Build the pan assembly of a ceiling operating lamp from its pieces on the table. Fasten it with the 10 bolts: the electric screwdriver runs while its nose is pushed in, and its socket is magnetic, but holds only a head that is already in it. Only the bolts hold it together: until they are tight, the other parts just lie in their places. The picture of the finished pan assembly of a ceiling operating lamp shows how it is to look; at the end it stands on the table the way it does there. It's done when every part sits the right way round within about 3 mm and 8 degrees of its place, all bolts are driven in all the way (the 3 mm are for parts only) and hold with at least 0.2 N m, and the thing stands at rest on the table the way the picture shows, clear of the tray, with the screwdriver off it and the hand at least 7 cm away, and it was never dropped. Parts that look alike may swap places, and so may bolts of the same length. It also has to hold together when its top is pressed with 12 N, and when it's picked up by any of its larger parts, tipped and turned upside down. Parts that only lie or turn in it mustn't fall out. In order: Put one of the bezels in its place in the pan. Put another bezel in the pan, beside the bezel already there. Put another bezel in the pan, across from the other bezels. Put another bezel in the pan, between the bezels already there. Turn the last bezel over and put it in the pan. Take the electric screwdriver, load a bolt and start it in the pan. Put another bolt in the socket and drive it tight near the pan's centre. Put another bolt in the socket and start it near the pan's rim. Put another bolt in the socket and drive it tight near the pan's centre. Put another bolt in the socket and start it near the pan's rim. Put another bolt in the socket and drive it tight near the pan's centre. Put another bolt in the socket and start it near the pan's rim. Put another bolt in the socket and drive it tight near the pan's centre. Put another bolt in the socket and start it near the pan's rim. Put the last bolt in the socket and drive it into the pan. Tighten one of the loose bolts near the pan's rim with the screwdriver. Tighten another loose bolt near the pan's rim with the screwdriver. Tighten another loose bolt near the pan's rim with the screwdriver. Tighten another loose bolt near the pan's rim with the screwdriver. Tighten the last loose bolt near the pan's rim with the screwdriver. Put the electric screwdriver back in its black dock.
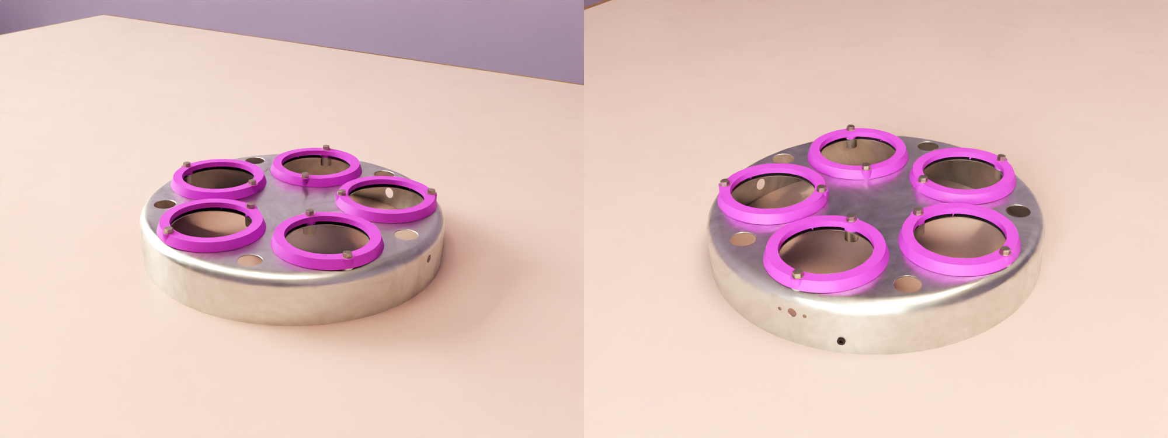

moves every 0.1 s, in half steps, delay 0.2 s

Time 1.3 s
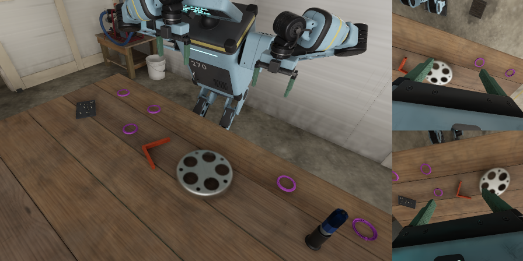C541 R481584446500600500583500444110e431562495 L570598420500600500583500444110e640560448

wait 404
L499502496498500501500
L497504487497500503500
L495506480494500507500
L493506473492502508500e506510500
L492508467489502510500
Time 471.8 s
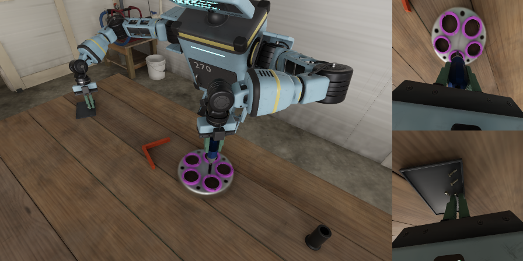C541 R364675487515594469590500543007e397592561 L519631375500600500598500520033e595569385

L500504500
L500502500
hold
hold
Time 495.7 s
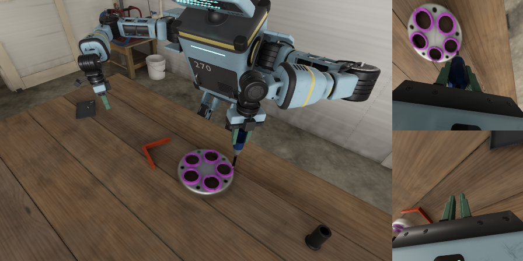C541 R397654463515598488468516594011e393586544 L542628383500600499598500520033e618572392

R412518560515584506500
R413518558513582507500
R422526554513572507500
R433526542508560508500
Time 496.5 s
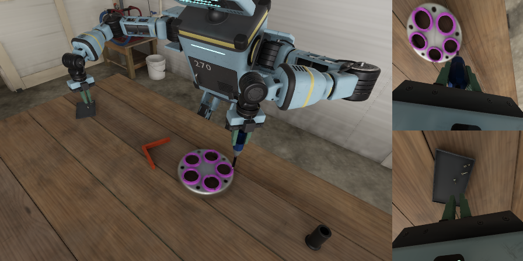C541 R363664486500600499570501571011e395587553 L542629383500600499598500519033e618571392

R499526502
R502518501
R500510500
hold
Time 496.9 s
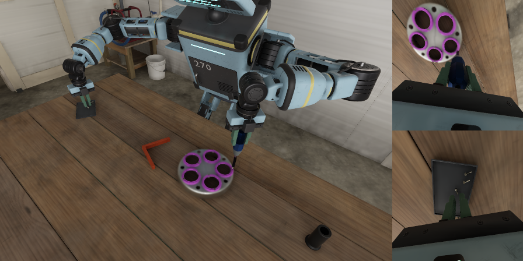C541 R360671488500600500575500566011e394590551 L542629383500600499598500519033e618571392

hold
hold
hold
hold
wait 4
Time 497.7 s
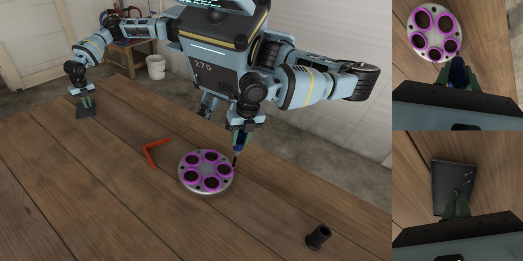C541 R360673488500600500575500566011e394590550 L542629383500600499598500519033e618571392

hold
hold
hold
hold
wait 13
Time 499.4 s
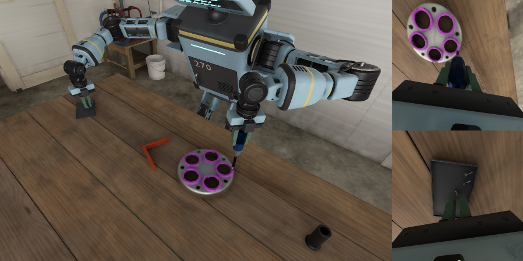C541 R360673488500600500575500566011e394590550 L542629383500600499598500519033e618571392

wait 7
R500504500
R500510500 L499502502
R499514502 L499506502
R499512502500498500500 L499504502
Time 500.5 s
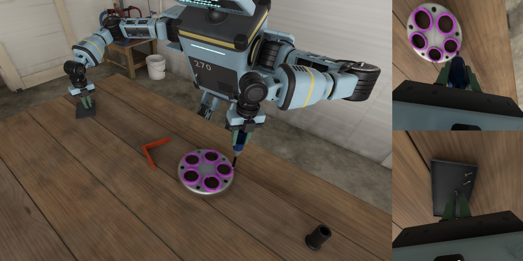C541 R360673488500600500575500566011e394590550 L542629383500600499598500519033e618571392

R500508500 L499502502500498500500
R501506498 L499504502
R500504500 L500504500
hold
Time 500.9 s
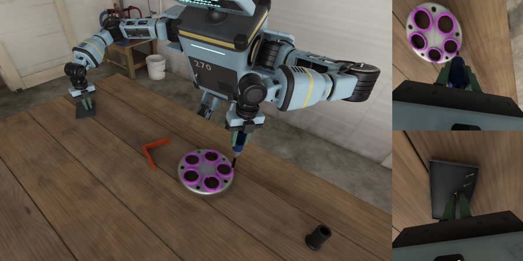C541 R360676488500600500575500566011e394591550 L542631383500600499598500520033e618571392

hold
L500498500
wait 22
R500504500500500500489
hold
L498500501
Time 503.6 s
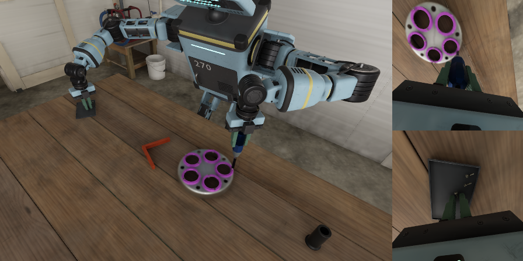C541 R360676488500600500575500566011e394591550 L542631383500600499598500520033e618572392

hold
hold
hold
L498498501
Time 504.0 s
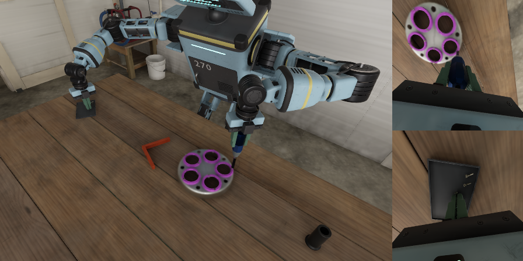C541 R360676488500600500575500567002e394591550 L542632383500600499598500520033e618572392

hold
L498498501
L498498501
hold
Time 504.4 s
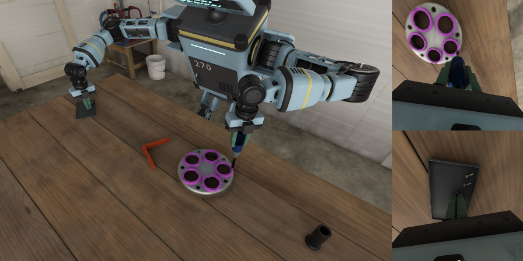C541 R360676488500600500575500567002e394591550 L542632383500600499598500520033e618572392

hold
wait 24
L498500499
L498504499
L500506500
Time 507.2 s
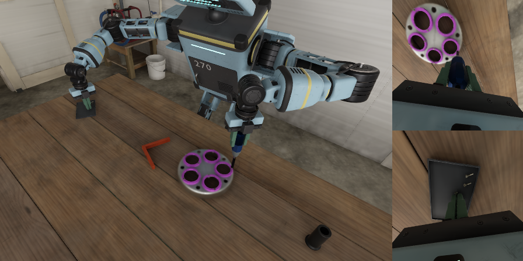C541 R360676488500600500575500567002e394591550 L541632384500600499598500520033e618572392

L500504500
hold
hold
hold
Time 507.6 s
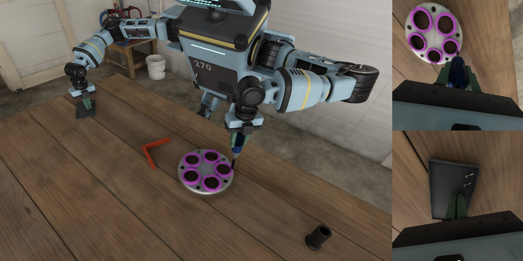C541 R360676488500600500575500567002e394591550 L541633384500600499598501520033e618572392

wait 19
R498500499 L500502500
R498494499 L500506500
R501482498 L500508500
R505470495498496499500 L500510500
R515462489499488498500
R527460482497476495500e500482506
R543464470494460492500
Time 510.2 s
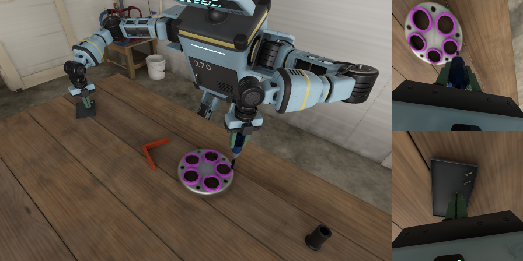C541 R361672487500600499574501567002e394590551 L541633384500600499598500520033e618572392

R558472459488446489500
R572482453487436488500
R583486445482428489500
R588490440478422490500
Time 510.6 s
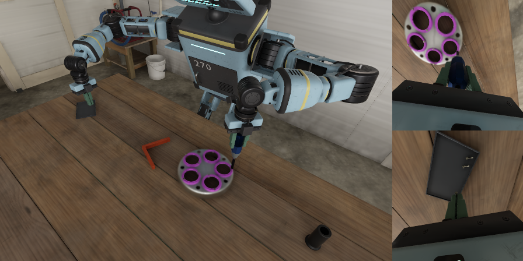C541 R369664481506600495552501585002e394587552 L541633384500600499598500520033e618572392

R588492438475420491500 L500508500
R588492440473420493500e496500476
R590490441470422494500
R590490441468424496500
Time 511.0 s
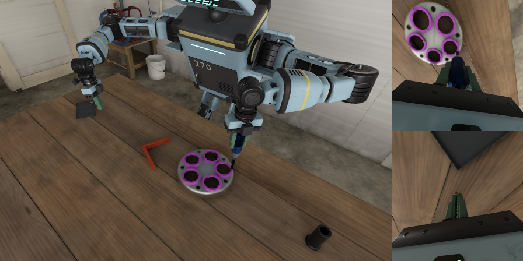C541 R388662469518598487498514599002e394588548 L541634384500600499598500520033e618572391

R590490441464424497500
R588492440461426498500
R586490440461426500500
R588488440458428503500e500512459
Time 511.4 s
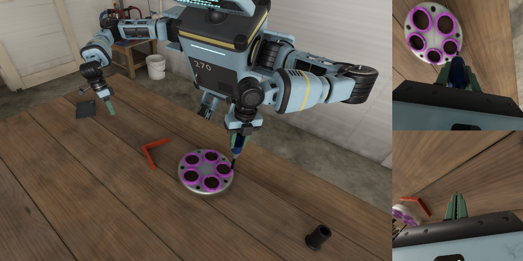C541 R408660456531593478446536576002e393590542 L541634384500600499598500520033e618573391

R588488440455430505500
R586490440453432506500 L500508500
R586492440450432508500
R588490438448434509500
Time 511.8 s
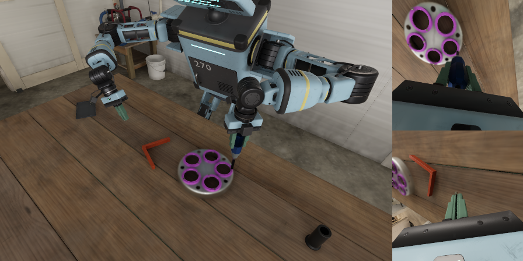C541 R427657443543585471416550523002e393593533 L541634384500600499598500520033e618573391

R588488438446436511500e511526449
R586488440444440510500
R583488445445444513500
R573490451449452512500
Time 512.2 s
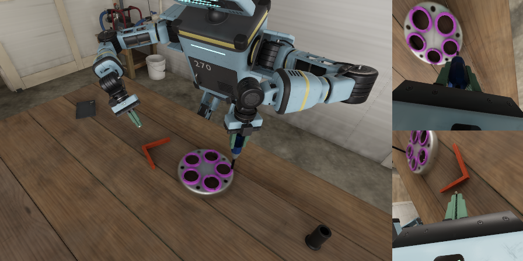C541 R446655430554576464417540462002e395599522 L541634384500600499598500520033e618573391

R563492458456460511500
R547494469465470507500
R530496479476480506500 L500500500
R518498488487490503500 L500498500
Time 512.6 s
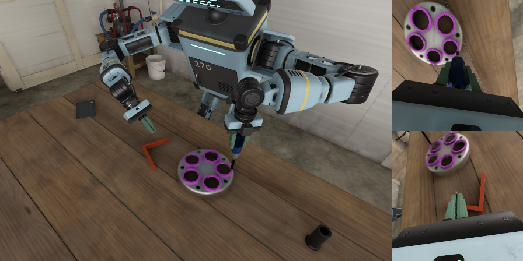C541 R462653419562567459436511424002e399606512 L541634384500600499598500520033e618573391

hold
R502500499
R500500500500500500500 L499500502
hold
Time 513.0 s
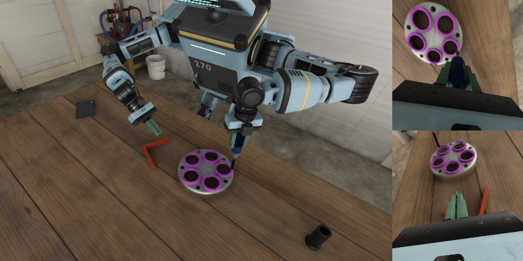C541 R467652416564563457444500417002e401609510 L541633384500600499598500520033e618573391

hold
hold
hold
hold
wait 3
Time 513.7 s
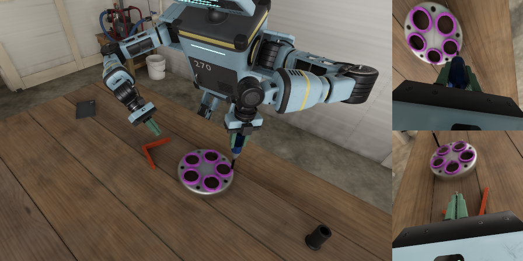C541 R467652416564563457444500417002e401609510 L541633384500600499598500520033e618573391

hold
hold
hold
hold
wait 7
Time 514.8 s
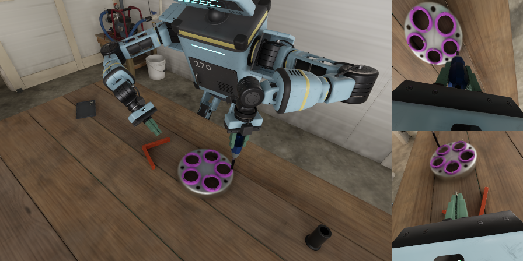C541 R467652416564563457444500417002e401609510 L541633384500600499598500520033e618573391

hold
hold
hold
hold
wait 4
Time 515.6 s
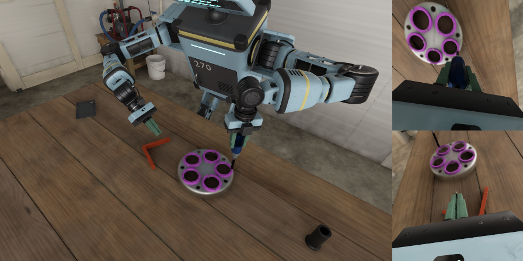C541 R467652416564563457444500417002e401609510 L541633384500600499598500520033e618573391

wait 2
L500500500
L505500495503500505500
L515500489509500513500
L525502484515500521500
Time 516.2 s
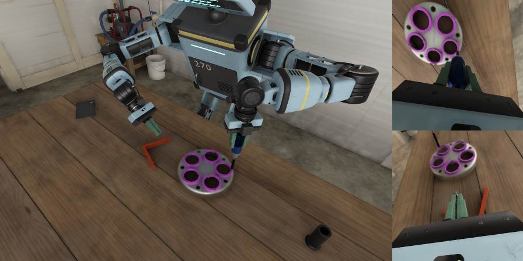C541 R467652416564563457444500417002e401609510 L541633384500600499598500520033e618573391

L532504479518500527500
L535506478519500530500
L535510476520500528500
L533510478518500527500
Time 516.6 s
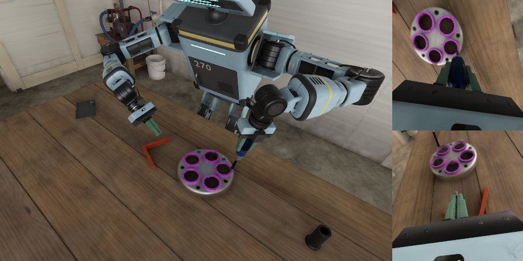C541 R467652416564563457444500417002e401609510 L547634380482598511597515521033e628577397

L528512480516500525500
L522512485513500520500
L516508488509500515500
L510502492504500507500
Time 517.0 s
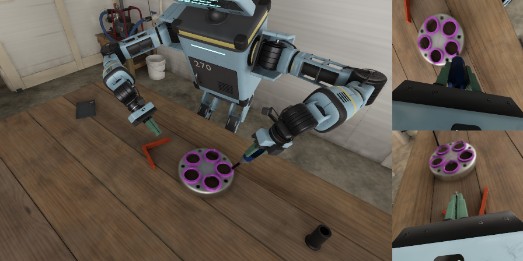C541 R467652416564563457444500417002e401609510 L554636375463590524592531524033e637582404

L507494496
L502486499
L498478499499502502500
L487472503498504501500
